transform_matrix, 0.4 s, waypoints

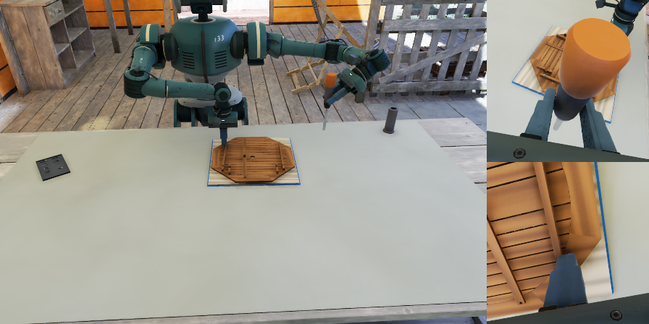R 325 66 41, 0 0 -100, -3 -100 0, 0. L 406 442 247, 13 -79 -60, -99 -17 1, 29. Base. Camera 1610 95 793, -83 3 -55, 5 100 -1
right matrix: 0.999 -0.034 -0.003 0.325 -0.034 -0.999 -0.002 0.066 -0.003 0.002 -1.000 0.041; gripper: 0.000
left matrix: 0.107 -0.986 0.129 0.406 -0.587 -0.167 -0.792 0.442 0.803 0.009 -0.596 0.247; gripper: 0.029
base: 0.000 0.000 0.000

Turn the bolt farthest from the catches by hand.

right matrix: 0.999 -0.034 -0.002 0.325 -0.034 -0.999 -0.002 0.066 -0.002 0.002 -1.000 0.041
left matrix: 0.107 -0.986 0.129 0.406 -0.586 -0.167 -0.793 0.442 0.804 0.009 -0.595 0.247; gripper: 0.000
